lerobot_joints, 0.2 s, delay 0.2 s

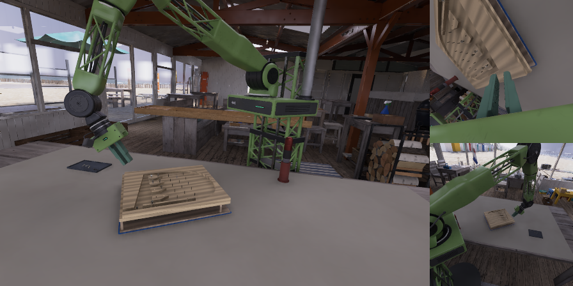R joints -4 62 100 24 50 -72, 762 124 96, -48 27 -84, 68 -49 -55, 12. Torso joints 816. Base. Camera 882 874 379, -51 -82 -26, -85 52 5
{"j1.pos": -4.0, "j2.pos": 61.9, "j3.pos": 99.6, "j4.pos": 23.8, "j5.pos": 49.9, "j6.pos": -71.7, "grip.pos": 12, "t1.pos": 815.6, "forward.pos": 0.0, "left.pos": 0.0, "turn_left.pos": 0.0}

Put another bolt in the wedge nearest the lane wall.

{"j1.pos": -0.7, "j2.pos": 64.6, "j3.pos": 93.3, "j4.pos": 20.4, "j5.pos": 59.1, "j6.pos": -54.9, "grip.pos": 12, "t1.pos": 815.6, "forward.pos": 0.0, "left.pos": 0.0, "turn_left.pos": 0.0}
